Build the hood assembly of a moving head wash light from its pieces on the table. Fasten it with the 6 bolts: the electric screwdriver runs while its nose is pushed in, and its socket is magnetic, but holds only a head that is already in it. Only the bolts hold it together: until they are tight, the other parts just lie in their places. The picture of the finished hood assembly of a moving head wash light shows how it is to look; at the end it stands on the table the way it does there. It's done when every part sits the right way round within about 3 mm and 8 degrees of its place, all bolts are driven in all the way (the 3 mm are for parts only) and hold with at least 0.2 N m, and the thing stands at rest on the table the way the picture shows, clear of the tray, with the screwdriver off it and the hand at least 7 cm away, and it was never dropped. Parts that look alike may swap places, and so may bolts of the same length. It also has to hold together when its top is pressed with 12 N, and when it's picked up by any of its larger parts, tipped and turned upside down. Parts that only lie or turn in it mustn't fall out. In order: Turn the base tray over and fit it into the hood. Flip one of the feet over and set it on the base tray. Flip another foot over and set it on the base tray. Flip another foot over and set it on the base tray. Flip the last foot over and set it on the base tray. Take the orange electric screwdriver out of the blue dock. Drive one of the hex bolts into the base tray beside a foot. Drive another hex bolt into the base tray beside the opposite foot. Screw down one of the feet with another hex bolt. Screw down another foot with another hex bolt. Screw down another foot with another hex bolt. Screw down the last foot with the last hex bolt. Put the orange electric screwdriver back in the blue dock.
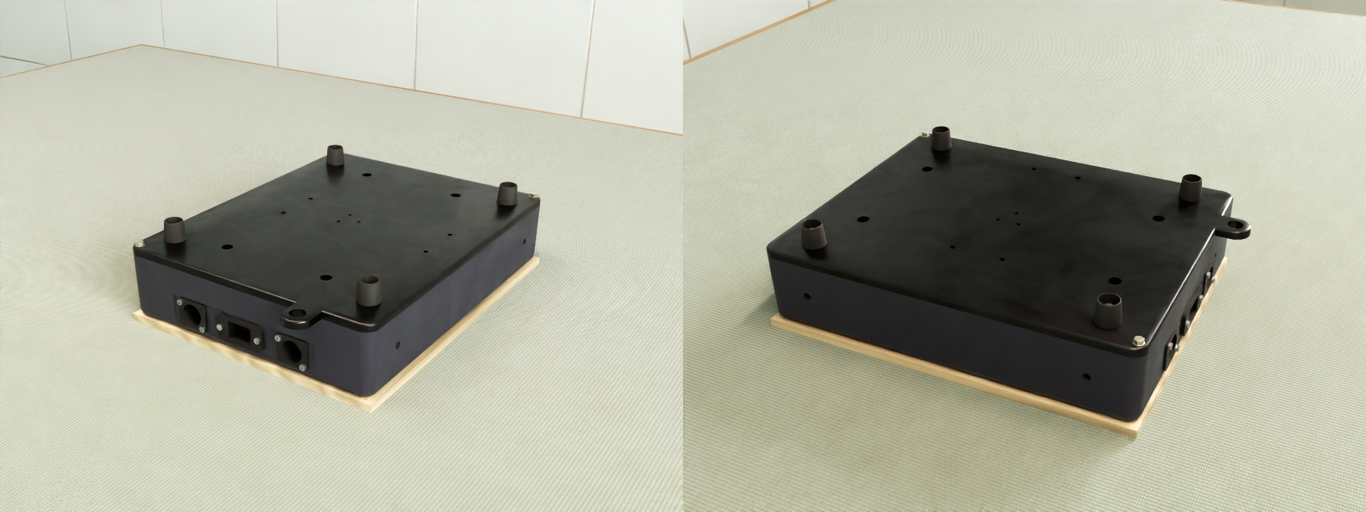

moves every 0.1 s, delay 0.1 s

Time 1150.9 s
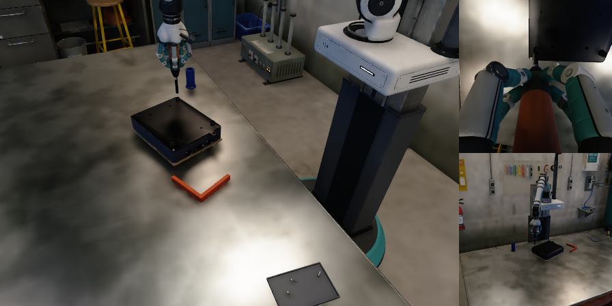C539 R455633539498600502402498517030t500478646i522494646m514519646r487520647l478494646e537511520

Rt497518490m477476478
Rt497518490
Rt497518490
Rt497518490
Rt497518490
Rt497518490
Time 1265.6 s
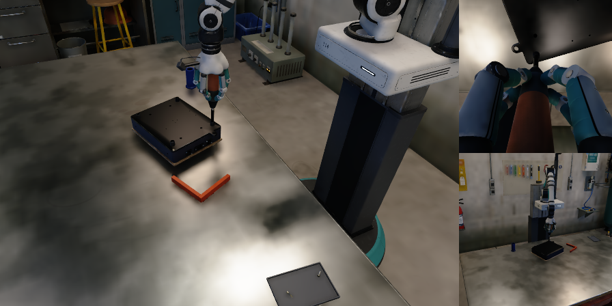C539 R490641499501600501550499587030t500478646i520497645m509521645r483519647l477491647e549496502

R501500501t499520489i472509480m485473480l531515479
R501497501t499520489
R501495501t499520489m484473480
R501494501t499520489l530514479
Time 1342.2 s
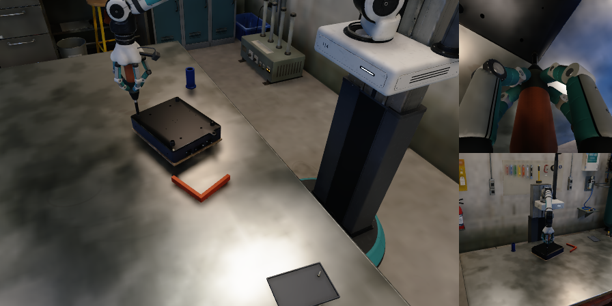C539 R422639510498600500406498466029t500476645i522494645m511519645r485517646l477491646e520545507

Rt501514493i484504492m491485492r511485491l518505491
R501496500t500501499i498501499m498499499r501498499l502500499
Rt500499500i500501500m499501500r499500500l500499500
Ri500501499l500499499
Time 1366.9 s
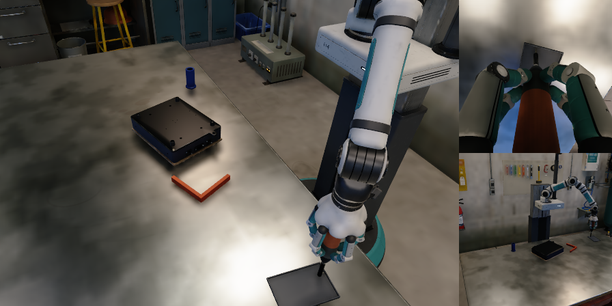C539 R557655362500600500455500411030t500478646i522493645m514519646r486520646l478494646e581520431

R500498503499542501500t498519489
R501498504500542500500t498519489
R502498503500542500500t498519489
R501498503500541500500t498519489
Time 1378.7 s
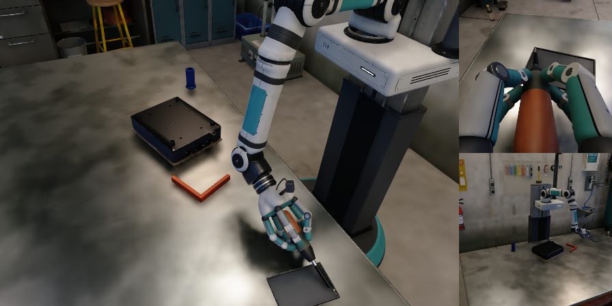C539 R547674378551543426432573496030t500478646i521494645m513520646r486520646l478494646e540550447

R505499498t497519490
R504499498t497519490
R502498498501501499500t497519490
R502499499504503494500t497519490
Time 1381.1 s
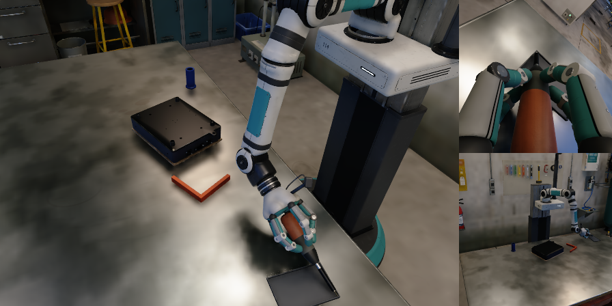C539 R548673377549543424413533462030t500478646i521494645m513520646r486520646l478494646e541549446

R495493507509507486500t497519489
R494493508512510482500t497519489
R493493508513511480500t497519489
R494494508513510480500t497519489
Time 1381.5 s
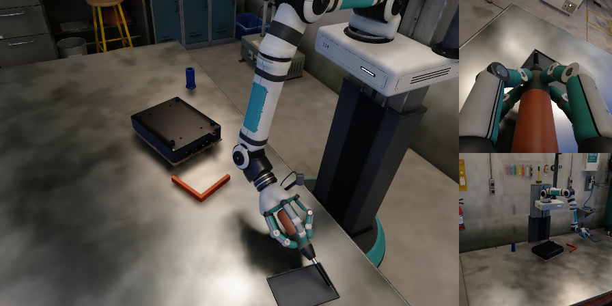C539 R546671379549543425419554478030t500478646i521494645m513520646r486520646l478494646e540548448

R495496507511508483500t497519489
R497496505508506488500t497519489
R499497503504504494500t497519489
Rt497519490
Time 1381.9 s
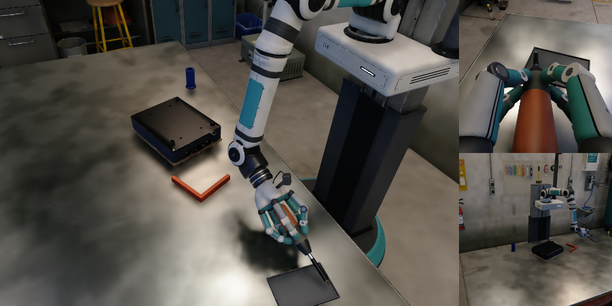C539 R544670381550543425431573496030t500478646i521494645m513520646r486520646l478494646e539547450

Rt497519490
Rt497519490
Rt497519489
Rt497519489
Rt497519489
Rt497519489
Rt497519490
Rt497519490i480506489
Rt497519489
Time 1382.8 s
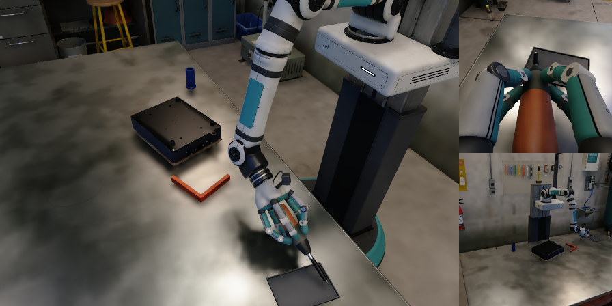C539 R544670381550543425431573496030t500478646i521494645m513520646r486520646l478494646e539547450

Rt497519489
Rt497519489
Rt497519489
Rt497519489
Rt497519489
Rt497519489
Rt497519489
Rt497519489
Rt497519489
Rt497519489
Rt497519489
Rt497519489
Rt497519489
Rt497519489
Rt497519489
Rt497519489
Rt497519489
Rt497519489
Rt497519489
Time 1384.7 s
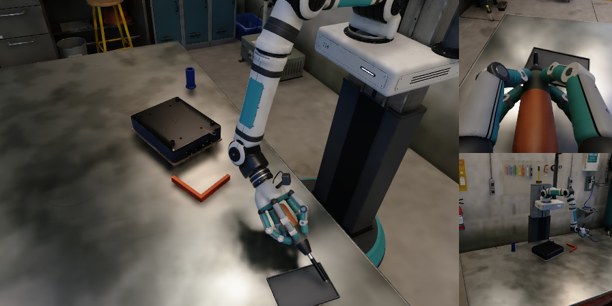C539 R544670381550543425431573496030t500478646i521494645m513520646r486520646l478494646e539547450

Rt497519489
Rt497519489
Rt497519489
Rt497519489
Rt497519489
Rt497519489
Rt497519489
Rt497519489
Rt497519489
Rt497519489
Rt497519489
Rt497519489
Rt497519489
Rt497519489
Rt497519489
Rt497519489
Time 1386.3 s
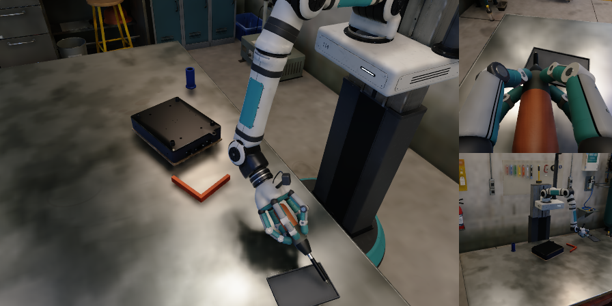C539 R544670381550543425431573496030t500478646i521494645m513520646r486520646l478494646e539547450

Rt497519489
Rt497519489
Rt497519489
Rt497519489
Rt497519489
Rt497519489
Rt497519489
Rt497519489
R497496505500499502500t497519489
R491492512500497506500t497519489
R486489518500496509500t497519489m479475479
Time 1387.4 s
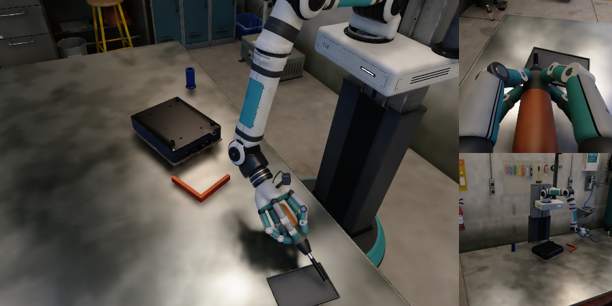C539 R544670382550544426431572496030t500478646i521494645m513520646r486520646l478494646e539546450

R484488519500496510500t497519489
R481486521500494512500t497519489
R474483527500492517500t497519489
R469479533500490520500t497519489i480507488
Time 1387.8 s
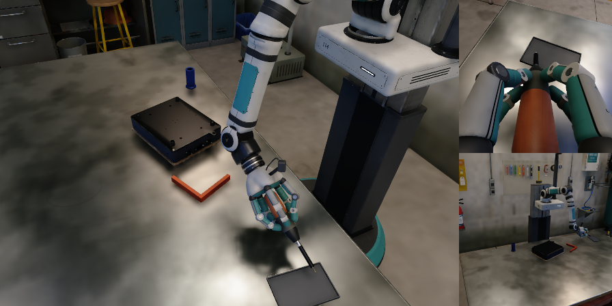C539 R535665391548553429420558489030t500478646i521494645m513520646r486520646l478494646e537536458

R467478536501488520500t497519489
R467478537501487520500t497519489
R467478536502487520500t497519489
R468478535502486520500t497519489
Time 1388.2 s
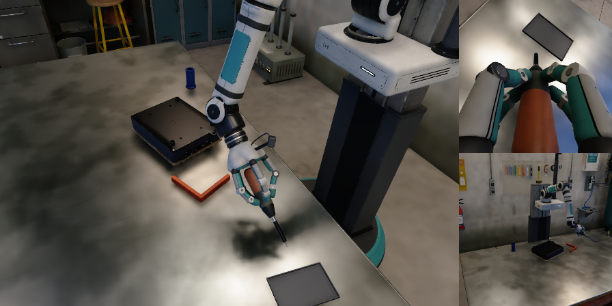C539 R521657406541566437409533475030t500478646i521494645m513520646r486520646l478494646e537523468

R468478534502485519500t497519489
R467478535503484519500t497519489
R466478535504483519500t497519489
R466479535504482518500t497519489
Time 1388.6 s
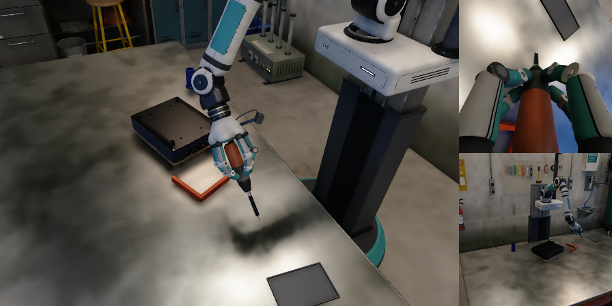C539 R507649420533579448411508455030t500478646i521494645m513520646r486519646l478494646e539514477

R467480534504481518500t497519489
R466481535505481518500t497520489
R466480536506480517500t497520489
R466480536506479516500t497520489
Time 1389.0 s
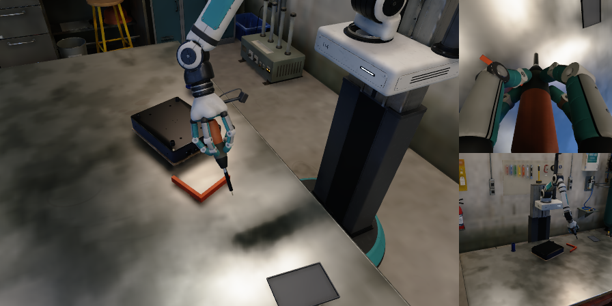C539 R494643433525588460424492435030t500478646i521494645m513519646r486519646l478494646e541510481

R467481536507479515500t497520489i480507489
R467483536508479515500t497520489
R466484534508478514500t497520489r518470477
R465485534509477513500t497520488r519470476l531514476
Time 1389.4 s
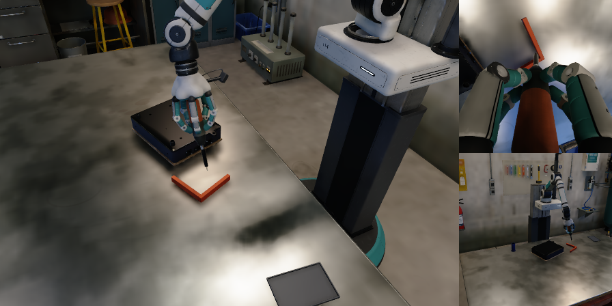C539 R479636449515596475450485414030t500478646i522493646m513519646r486519646l478494646e542506486

R464486534510477512500t497520488
R466488532510477511500t497520489m479476480r518471477
R470491530509479510500t497520489i479508488
R477497523508484508500t497520489r518470477l531513477
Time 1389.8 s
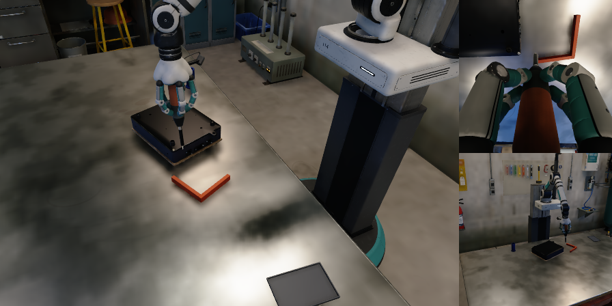C539 R462630465502600492488493401030t500478646i522493646m514519646r486519646l478494646e540507489

R487504513505491504500t497520489
R496506505t497520489
R500503502t497520489
R501499501500500501500t497520489
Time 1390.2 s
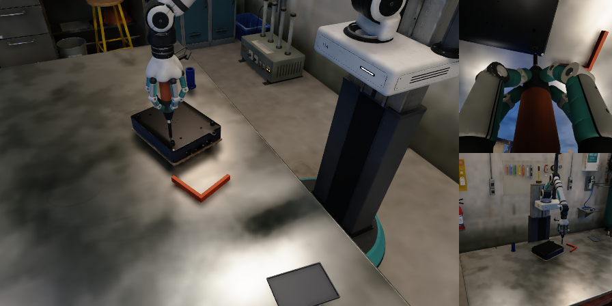C539 R457632470498600498500498400030t500478646i522493646m514519646r486519646l478494646e539509489

Rt497520489r517471478
Rt497520489
Rt497520488r518470477
Rt497520489
Rt497520488l532512477
Rt497520488
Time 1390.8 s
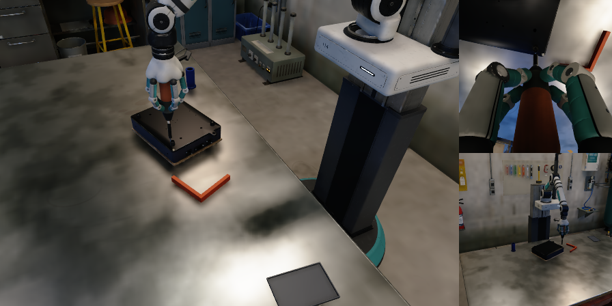C539 R457632470498600498500498400030t500478646i522493646m514519646r486519646l478494646e539509489

Rt497520488
Rt497520488
Rt497520488i479508487
Rt497521488
Rt497521488
Rt497520488r517471478
Rt497520488
Rt497521488
Rt497521488r518470477
Rt497521488
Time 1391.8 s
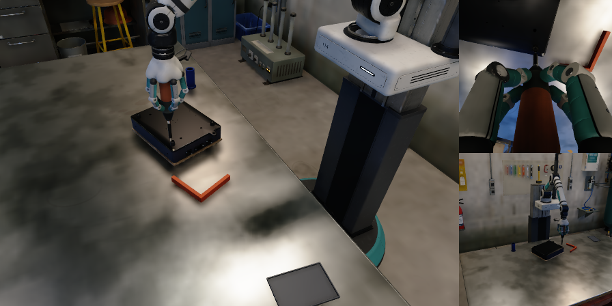C539 R457632470498600498500498400030t500478646i522493646m514519646r486519646l478494646e539509489

Rt497521488r517471478
Rt497521488
Rt497521488
Rt497521488l532512477
Rt497521488
Rt497521488
Rt497521488
Rt497521488
Rt497521489
Rt497521489
Rt497521488
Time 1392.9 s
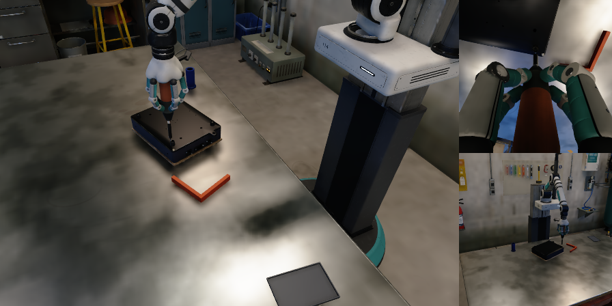C539 R457632470498600498500498400030t500478647i522493646m514519646r486519646l478494646e539509489

Rt497521488r518470477
Rt497521488
Rt497521488r517471478
Rt497521488
Rt497521488
Rt497521488i478508487l532511478
Rt497521488
Rt497521488
Rt497521487r518471477
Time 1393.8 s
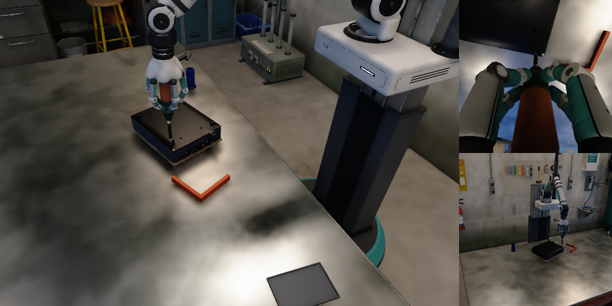C539 R457632470498600498500498400030t500478647i522493646m513519646r486519646l478493646e539509489

Rt497521487l532512477
Rt497521488r518471478
Rt497521488
Rt497521488
Rt497521488m480476480
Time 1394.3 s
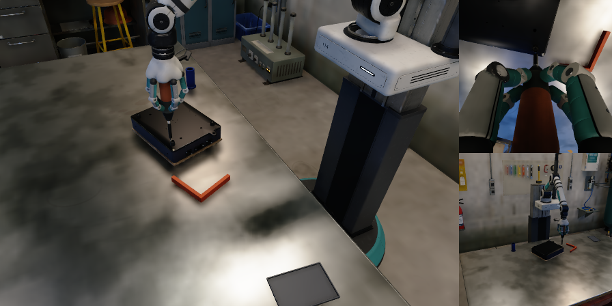C539 R457632470498600498500498400030t500478646i522493646m513519646r486519646l478493646e539509489

Rt497521488
Rt497521488
Rt497521488
Rt497521488i478508486
Rt497521488l531512477
Rt497521488
Rt497521487r518472478
Rt497521488
Rt497521488
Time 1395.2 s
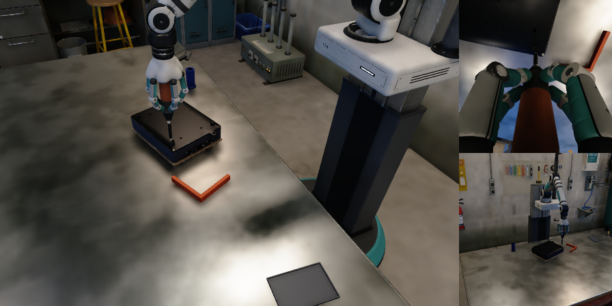C539 R457632470498600498500498400030t500478646i522493646m513519646r486519646l478493646e539509489

Rt497521488
Rt497521488
Rt497521488
Rt497521488
Rt497521488
Rt497521488
Rt497521488
Rt497521488
Rt497521488
Rt497521487
Rt497521487
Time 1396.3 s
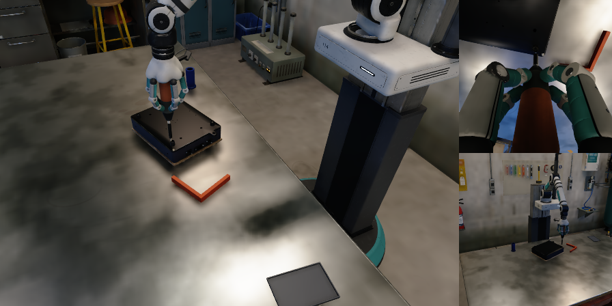C539 R457632470498600498500498400030t500478646i522493646m513519646r486519646l478493646e539509489

Rt497521488
Rt497521488i477507486r517472479
Rt497521488l531512478
Rt497521488
Rt497521488r518471478
Rt497521488
Rt497521488r517472479
Rt497521488
Rt497521488
Rt497521488r518471478
Rt497521488
Rt497521488r517472479
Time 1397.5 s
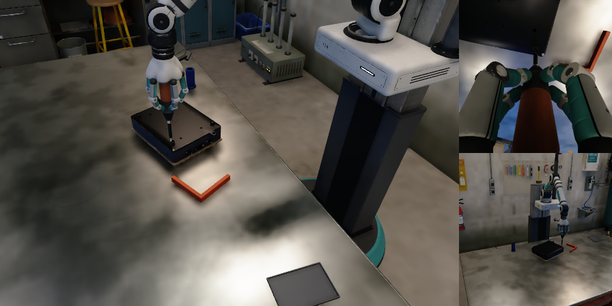C539 R457632470498600498500498400030t500478646i522493646m513519646r486519646l478493646e539509489

Rt497521488
Rt497521488
Rt497521488i477508486
Rt497521488
Rt497521488
Rt497521488
Rt497521488
Rt497521488
Rt497521488
Rt497521488
Rt497521488
R502499503t497521488
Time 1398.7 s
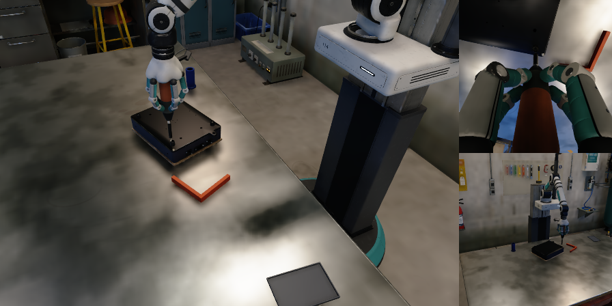C539 R457632470498600498500498400030t500478646i522493646m513519646r486519646l478493646e539509489

R504499505501500499500t497521488
R504500505t497521488
R502501503t497521488
R501501501t497521488
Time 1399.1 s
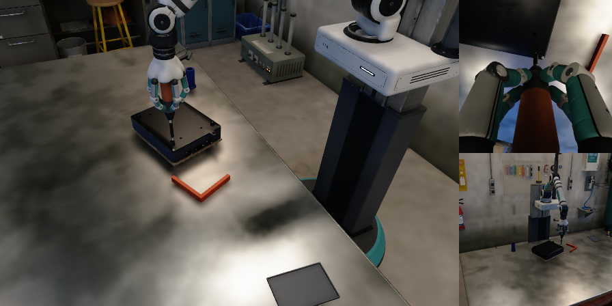C539 R458633471499600499500499400030t500478646i522493646m513519646r486519646l478493646e539509489

R501501501t497521488
R501501500t497521488
R501502500t497521488
R500501500t497521488
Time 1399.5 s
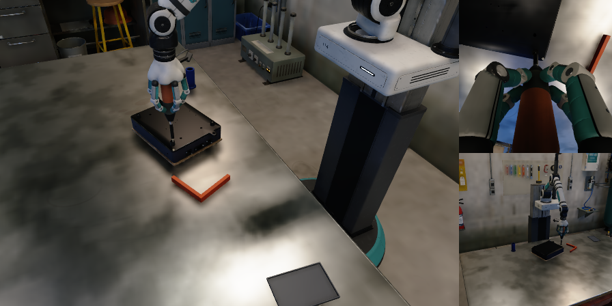C539 R458634471499600499500499400030t500478646i522493646m513519646r486519646l478494646e538510489

R501501501t497521488
R501500501t497521488
R501500501t497521488
Rt497521488
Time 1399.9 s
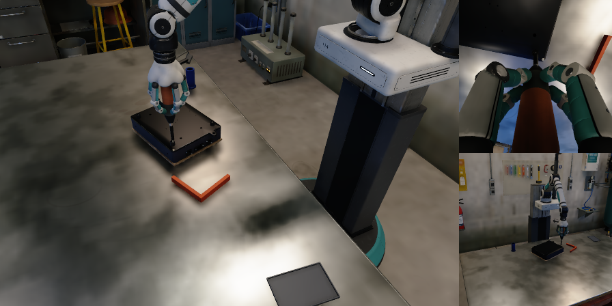C539 R458636471499600499500499400030t500478646i522493645m513519646r486519646l478494646e538511489

Rt497521488
Rt497521488
Rt497521488
Rt497521488
Rt497521488
Rt497521488
Rt497521488
Rt497521488m481476480
Rt497521488i477507485
Rt497521488
Rt497521488l532511478
Rt497521488
Rt497521488
Rt497522488r517471479
Rt497522488
Rt497522488i477508486
Rt497522488
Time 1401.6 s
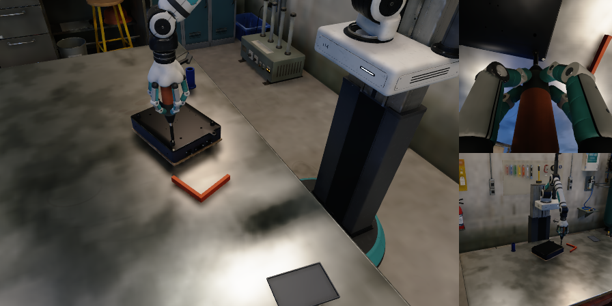C539 R458636471498600499500499400030t500478646i522493645m514519646r486519646l478493646e538511489

Rt497522488m481476481
Rt497522488
Rt497522488
Rt497522488
Rt497522488
Rt497522488
Rt497522488
Rt497522488
Rt497522488
Rt497522488
Rt497522487
Rt497522487
Rt497522487
Rt497522487
Rt497522487
Rt497522487
Rt497522487
Rt497522487
Rt497522487
Rt497522487
R500498500500509500500t497522487
R499498500500523500500t497522487
R499498500500536500500t497522487
R500498500500546500500t497522487r518471478
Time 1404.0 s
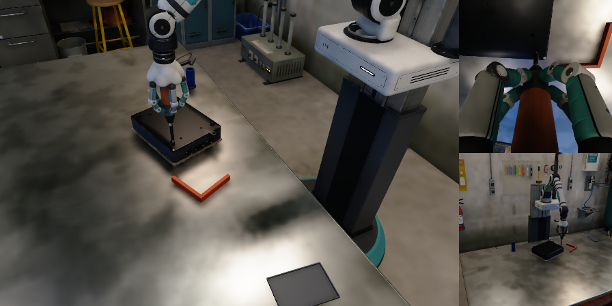C539 R457636471498600500478499403030t500478646i522493645m514519646r486519646l478493646e537511489

R500498500500551501500t497522487
R500498500500552501500t497522487i477507486
R501498500t497522487
R501498501500491500500t497522487r517471479
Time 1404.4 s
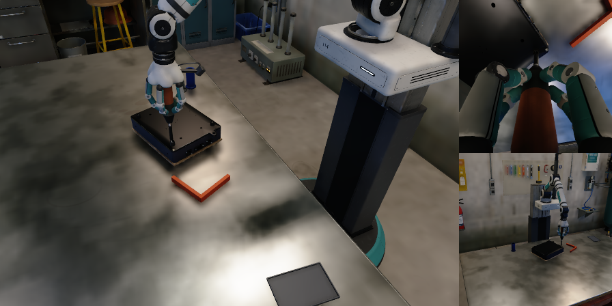C539 R457636471498600501419499441030t500478646i522493645m514519646r486519646l478493646e538511489

R501498501500463500500t497522487
R501498501499453500500t497522487
R501498501499452500500t497522487
R502498502500453500500t497522487
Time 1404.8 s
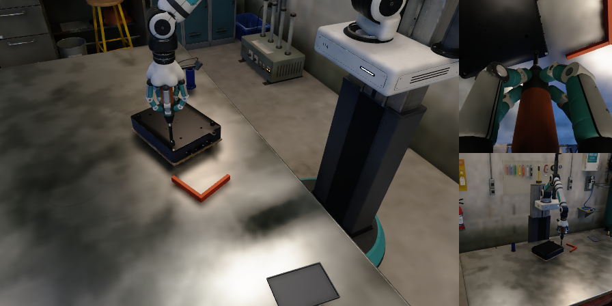C539 R457636471498600499459499409030t500478646i522493645m514519646r486519646l478493646e538511489

R502499502500464500500t497522487
R501499501500482500500t497522487
R501499501t497522487
Rt497522487
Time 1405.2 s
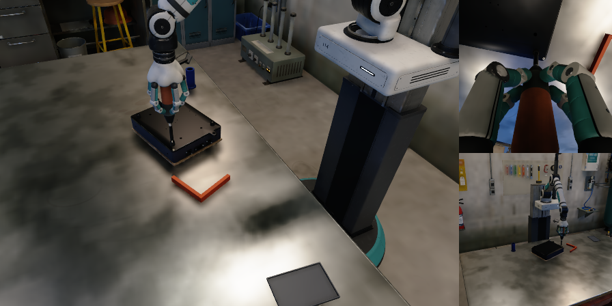C539 R457636471498600499500499400030t500478646i522493645m514519646r486519646l478493646e537511489

Rt497522487
Rt497522487
Rt497522487
Rt497522487
Rt497522487i477508486
Rt497522487
Rt497522487
Rt497522487
Rt497522487
Rt497522487
Rt497522487
Rt497522487
Rt497522487
Rt497522487
Rt497522487
Rt497522487
Rt497522487
Rt497522487
Rt497522487
Rt497522487
Rt497522487
Rt497522487
Rt497522487
Rt497522487
Rt497522487
Rt497522487
Rt497522487
Rt497522487
Rt497522487
Rt497522487
Rt497522487m481477482
Rt497522487
Rt497522487
Rt497522487i477507486
Rt497522487
Rt497522487
Rt497522487
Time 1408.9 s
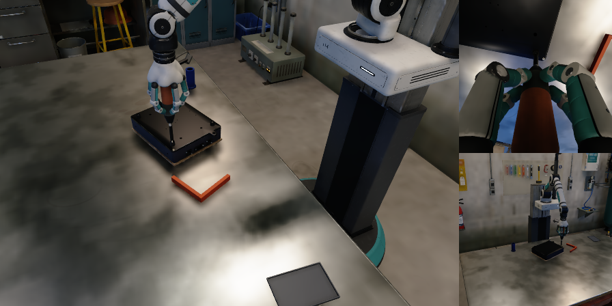C539 R457636471498600499500499400030t500478646i522493645m514519646r486519646l478493646e538511489

Rt497522487
Rt497522487
Rt497522487
Rt497522487
Rt497522487
Rt497522487
R501498501500504500500t497522487
R502498502500517500500t497522487
R502498503500531500500t497522487
R502498502500542500500t497522487
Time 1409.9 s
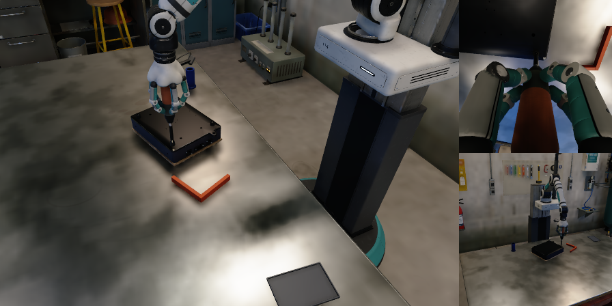C539 R458636472498600499476499403030t500478646i522493645m514519646r486519646l478493646e538510489

R501498501500549500500t497522487
R501498500500552500500t497522487
R501498500500543500500t497522487
R501498501500507499500t497522487
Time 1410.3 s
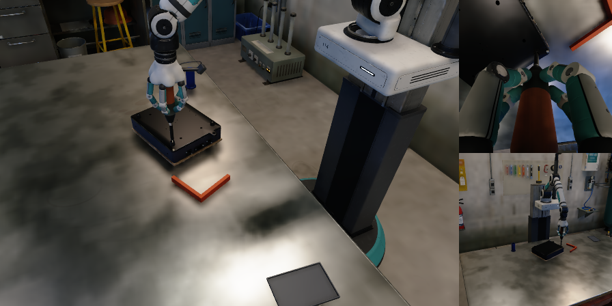C539 R458636472497600500423498436030t500478646i522493645m514519646r486519646l478493646e538510489

R501498501500472499500t497522487
R501498502500455500500t497522487l531512477
R501498501500452500500t497522487r516471479
R500498501500453500500t497522487
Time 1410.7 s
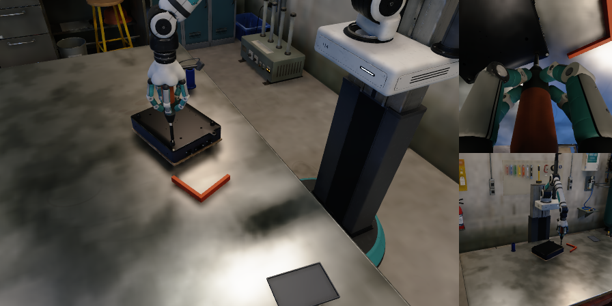C539 R458636472498600500453499412030t500478646i522493645m514519646r486519646l478493646e538510489

R499498500500458500500t497522487
R500499500500474500500t497522487
Rt497522487
Rt497522487
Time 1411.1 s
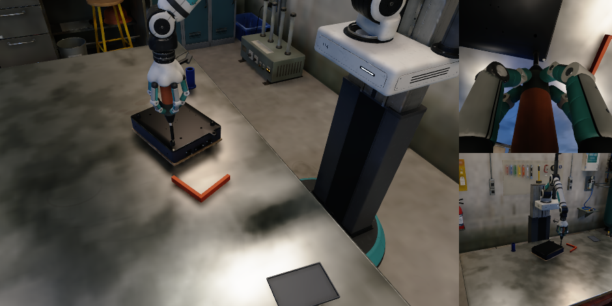C539 R458636472499600499500499400030t500478646i522493645m513519646r486519646l478493646e537511489

Rt497522487
Rt497522487
R500498501t497522487
R500495501t497522487
R501493500t497522487
